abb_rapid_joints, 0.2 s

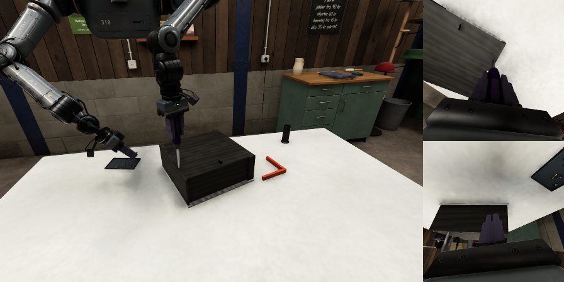R joints 44 33 -89 80 -36 2 11, 395 -42 130, -4 63 -78, -94 -28 -17, 2. L joints 92 14 -126 74 -56 11 3, 549 133 277, 0 0 -100, 51 -86 0, 27. Torso joints 640. Base. Camera 1208 74 581, -85 24 -46, 28 96 -2
T_ROB_R: MoveAbsJ [44.3,32.9,-89.1,79.8,-36.0,2.4,11.1], vmax, fine, tool0;
T_ROB_R: g_MoveTo 1.9;
T_ROB_L: MoveAbsJ [91.5,14.3,-126.3,73.9,-55.7,11.0,2.9], vmax, fine, tool0;
T_ROB_L: g_MoveTo 27.3;
Set_torso [640.4];
Set_base [0.0,0.0,0.0];

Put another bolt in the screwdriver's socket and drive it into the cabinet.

T_ROB_R: MoveAbsJ [45.1,31.2,-87.0,75.5,-40.1,8.1,15.7], vmax, fine, tool0;
T_ROB_R: g_MoveTo 0.0;
T_ROB_L: MoveAbsJ [91.3,14.4,-126.4,74.1,-55.2,10.1,3.0], vmax, fine, tool0;
T_ROB_L: g_MoveTo 0.0;
